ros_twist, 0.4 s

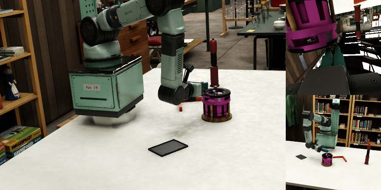R 376 76 134, 23 96 -14, -97 24 -1, 8. Camera 847 -1475 603, -41 86 -29, 91 40 -8

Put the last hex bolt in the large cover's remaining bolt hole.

twist: {linear: {x: 0.002, y: 0.001, z: -0.011}, angular: {x: 0.00, y: 0.00, z: 0.00}}
gripper: {position: 0.000}
